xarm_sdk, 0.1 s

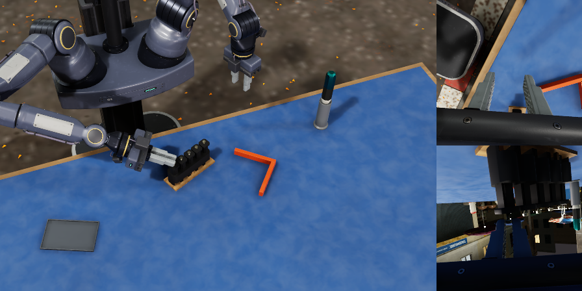R 535 21 107, 44 84 -32, -88 48 4, 8. L 371 299 173, 0 0 -100, 91 41 0, 38. Base. Camera 1579 -242 1469, -59 23 -77, 35 94 1
right.set_servo_cartesian([535.0, 21.4, 106.8, 172.4, 71.0, -125.9])
right.set_gripper_position(63)
left.set_servo_cartesian([371.3, 299.2, 172.5, -179.9, -0.3, 114.2])
left.set_gripper_position(292)
base.move(0.0, 0.0, 0.0)

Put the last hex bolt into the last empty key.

right.set_servo_cartesian([534.0, 19.4, 105.1, 169.7, 75.6, -128.5])
right.set_gripper_position(1)
left.set_servo_cartesian([371.3, 299.4, 172.4, -180.2, -0.4, 114.2])
base.move(0.0, 0.1, 0.0)
